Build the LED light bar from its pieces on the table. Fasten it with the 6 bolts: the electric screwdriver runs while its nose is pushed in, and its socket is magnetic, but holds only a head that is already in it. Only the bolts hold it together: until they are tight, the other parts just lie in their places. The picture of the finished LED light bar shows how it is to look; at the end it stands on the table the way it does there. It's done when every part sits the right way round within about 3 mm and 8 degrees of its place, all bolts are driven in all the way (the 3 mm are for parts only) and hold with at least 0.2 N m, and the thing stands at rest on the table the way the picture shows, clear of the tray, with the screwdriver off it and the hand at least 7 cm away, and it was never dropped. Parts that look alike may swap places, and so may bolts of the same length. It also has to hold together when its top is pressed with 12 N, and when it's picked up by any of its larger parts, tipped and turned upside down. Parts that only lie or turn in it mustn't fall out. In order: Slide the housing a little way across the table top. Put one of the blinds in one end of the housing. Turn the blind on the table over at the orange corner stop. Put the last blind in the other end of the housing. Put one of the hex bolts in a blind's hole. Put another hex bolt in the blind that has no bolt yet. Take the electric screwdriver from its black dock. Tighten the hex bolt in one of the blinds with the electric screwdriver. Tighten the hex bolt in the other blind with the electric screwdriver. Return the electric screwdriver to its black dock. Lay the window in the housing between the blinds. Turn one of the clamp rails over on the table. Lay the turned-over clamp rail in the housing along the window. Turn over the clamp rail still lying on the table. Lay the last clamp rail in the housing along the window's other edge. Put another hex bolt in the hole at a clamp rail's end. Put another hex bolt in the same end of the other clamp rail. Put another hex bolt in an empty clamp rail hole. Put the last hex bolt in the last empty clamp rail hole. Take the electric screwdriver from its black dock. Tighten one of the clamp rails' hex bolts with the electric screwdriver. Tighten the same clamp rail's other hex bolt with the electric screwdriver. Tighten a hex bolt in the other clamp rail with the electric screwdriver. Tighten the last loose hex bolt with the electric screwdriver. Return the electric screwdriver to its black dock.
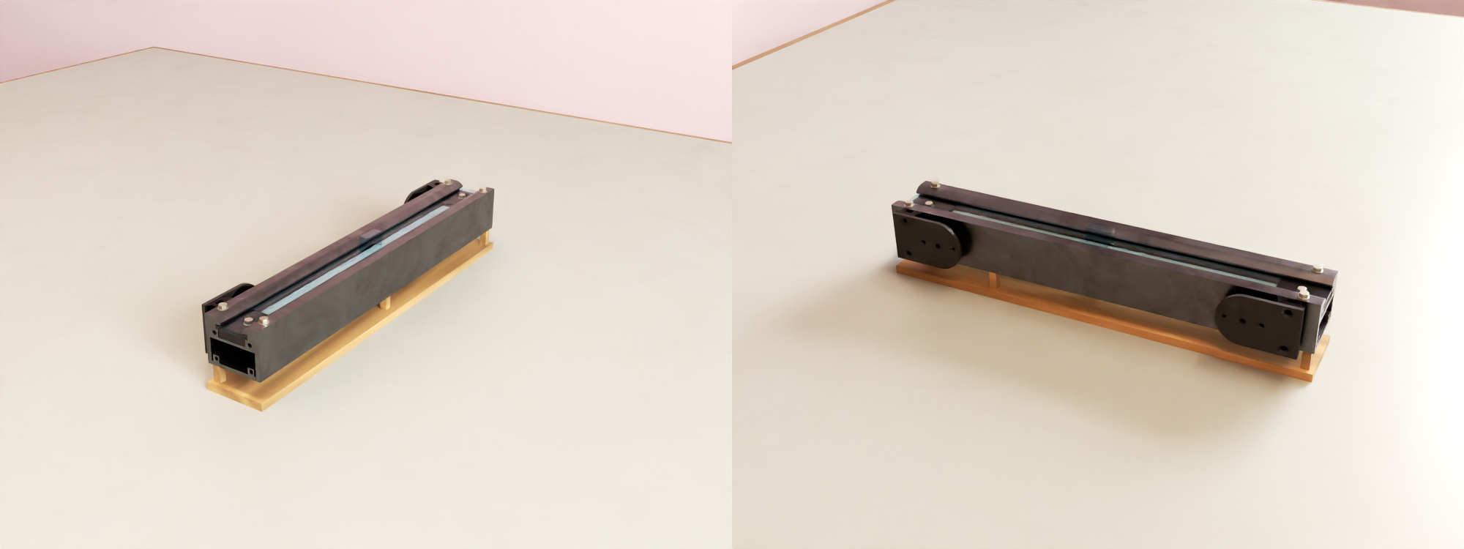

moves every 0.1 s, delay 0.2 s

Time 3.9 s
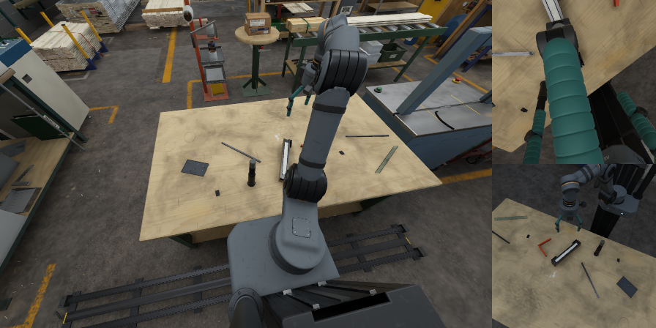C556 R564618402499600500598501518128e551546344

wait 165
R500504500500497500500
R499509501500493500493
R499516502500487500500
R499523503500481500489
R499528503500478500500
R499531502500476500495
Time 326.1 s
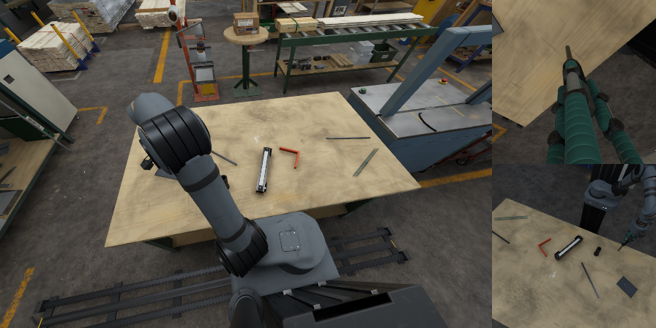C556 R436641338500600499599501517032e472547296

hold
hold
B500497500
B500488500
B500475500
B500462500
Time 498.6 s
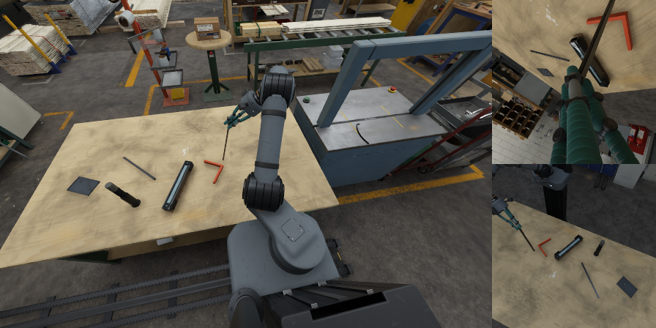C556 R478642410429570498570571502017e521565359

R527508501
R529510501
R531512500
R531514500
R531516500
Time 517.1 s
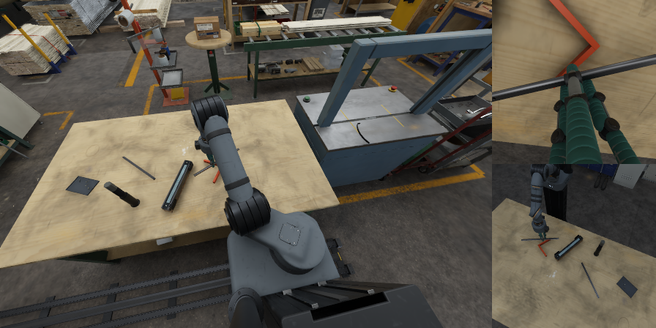C556 R452689382497600500532500595022e472574344

R458496474500483501500
R457498474501483501500
R457499474501483501500
R458499475501483501500
R457499476501483501500
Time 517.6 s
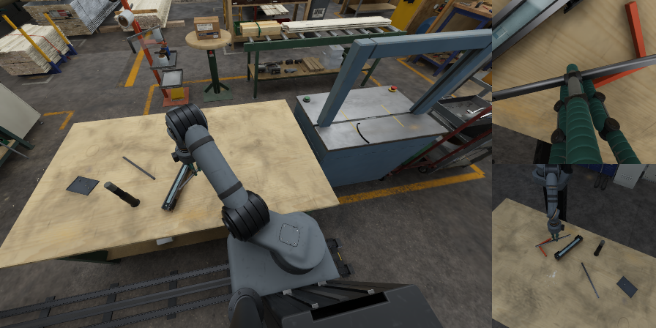C556 R429688368497600501500499600022e459574333

R460502478501484501500
R470513483500488501500
R481523488500492501500
R491524494
R498518499
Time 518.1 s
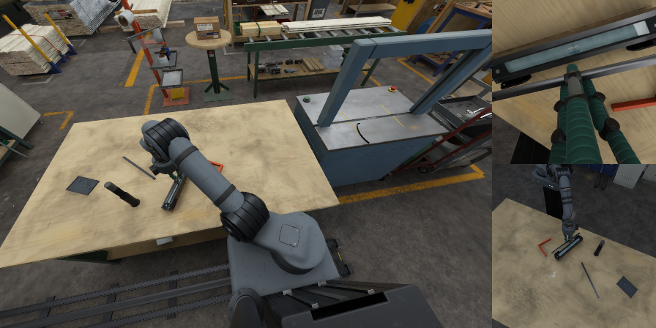C556 R409688356496600501472498596022e447580325

R501509500
hold
hold
hold
hold
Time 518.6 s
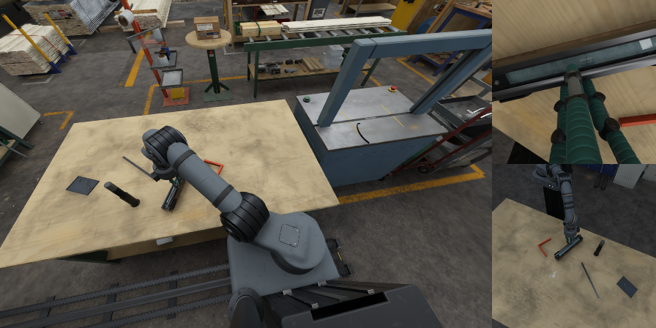C556 R406698353495600501468498595022e444585325

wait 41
R500501500
R499503500501500500500
R499503499501500499500
R500503499
R500503499
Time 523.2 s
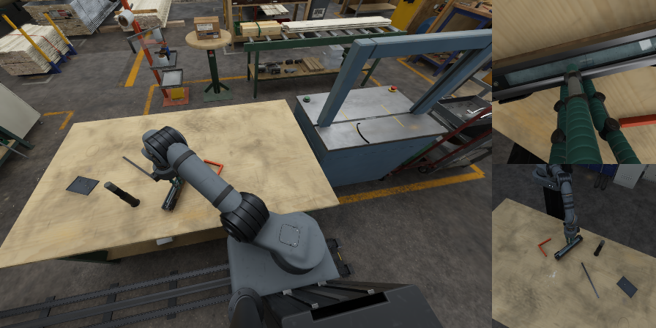C556 R406699353495600502468497595022e444586325

hold
R501500500
R502500500
hold
R501502499
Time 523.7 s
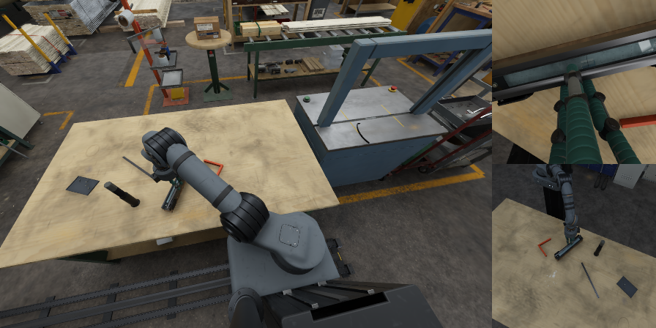C556 R406699353496600502468497595022e444587325

hold
R500502499
hold
R500501500
R500501500
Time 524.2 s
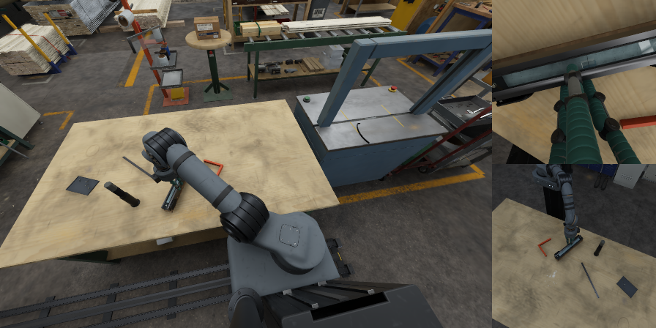C556 R406700353496600502467497595022e444587325

hold
hold
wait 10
R500500500500500500514
R500500500500500500506
hold
